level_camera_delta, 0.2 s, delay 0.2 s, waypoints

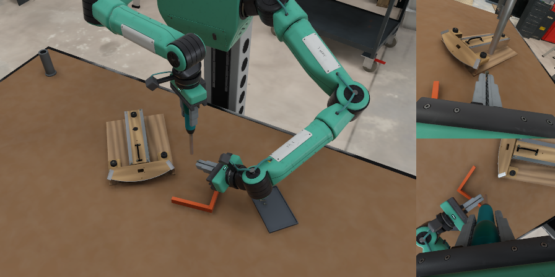R -53 734 773, 0 100 1, -53 0 85, 34. L -24 926 761, -74 34 58, 58 -12 81, 2. Base. Camera 1034, 0 73 69, 100 0 0

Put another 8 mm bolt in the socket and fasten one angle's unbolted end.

R500500500500500500467 L486494511497504518502 B500499500
